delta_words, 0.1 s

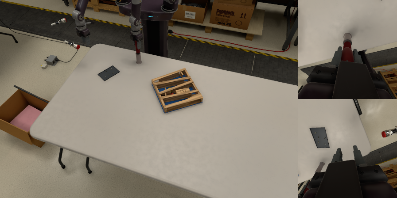R -519 1152 1476, 0 100 0, -76 0 65, 38. L -136 1203 1473, 0 100 0, -66 0 75, 35. Base. Camera 1372, -3 78 62, 100 4 0

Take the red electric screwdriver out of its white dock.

R right 17 down 18 near 10 tipaway 0 L up 15 tipaway 0 close 10
